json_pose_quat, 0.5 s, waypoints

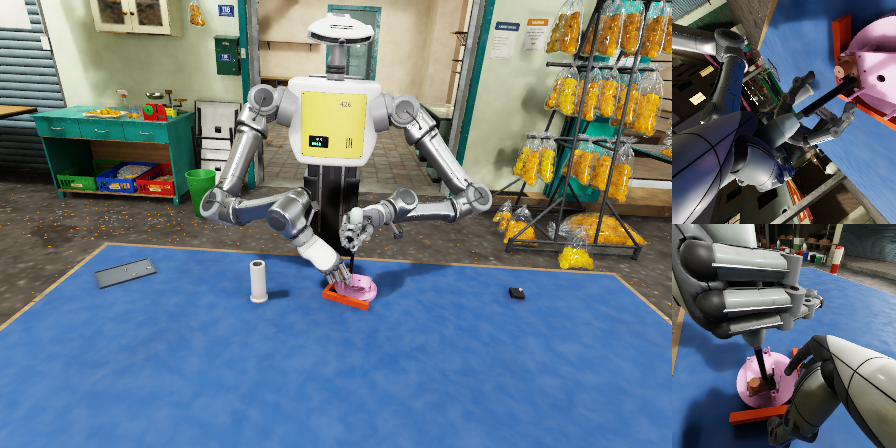R 511 41 55, -44 27 -86, 70 70 -14, 43, tips 12 10 131, 16 91 132, 7 47 80, -11 44 71. L 557 74 177, 97 -21 -12, 23 97 11, 0, tips 18 -47 133, 18 -60 134, 7 -40 79, -10 -36 73. Base. Camera 1391 39 628, -90 -1 -43, -3 100 5
{"right": {"position": [0.511, 0.041, 0.055], "rotation": [0.262, -0.387, -0.883, -0.036], "gripper": 0.043, "thumb": [0.012, 0.010, 0.131], "index": [0.016, 0.091, 0.132], "middle": [0.007, 0.047, 0.080], "ring": [-0.011, 0.044, 0.071]}, "left": {"position": [0.557, 0.074, 0.177], "rotation": [0.661, 0.120, 0.740, -0.036], "gripper": 0.000, "thumb": [0.018, -0.047, 0.133], "index": [0.018, -0.060, 0.134], "middle": [0.007, -0.040, 0.079], "ring": [-0.010, -0.036, 0.073]}, "base": [0.000, 0.000, 0.000]}

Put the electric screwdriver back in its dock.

{"right": {"gripper": 0.042, "thumb": [0.012, 0.011, 0.131], "ring": [-0.011, 0.044, 0.070]}, "left": {"position": [0.557, 0.079, 0.180], "rotation": [0.668, 0.085, 0.739, -0.006], "thumb": [0.018, -0.050, 0.132], "index": [0.018, -0.056, 0.133], "middle": [0.007, -0.043, 0.075], "ring": [-0.011, -0.040, 0.067]}}
